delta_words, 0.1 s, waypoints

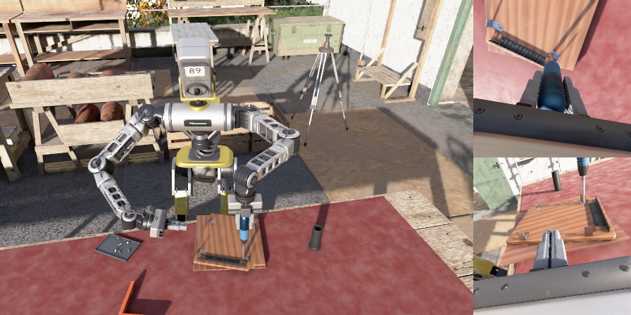R -202 927 963, 98 19 3, 3 0 -100, 2. L 30 821 860, 0 100 1, 100 0 6, 32. Base. Camera 1005, 0 53 85, 100 0 0

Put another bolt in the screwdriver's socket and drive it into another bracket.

R right 0 tipaway 0 close 1 L up 4 tipright 1 close 10 B500500500
